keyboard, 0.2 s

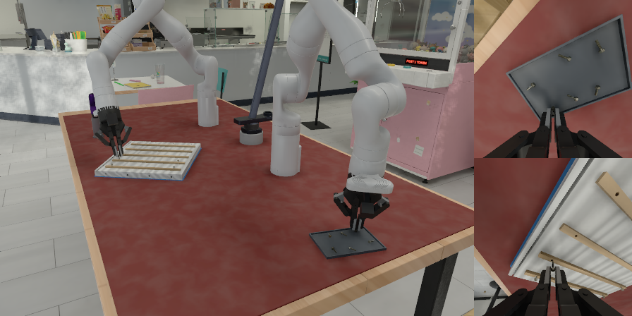R -416 426 1166, 23 90 -36, 88 -5 46, 6. L 294 455 748, 4 98 17, -98 0 21, 4. Camera 489, 0 36 93, 100 0 0

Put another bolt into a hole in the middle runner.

R> a1 f1 x6 L> z3
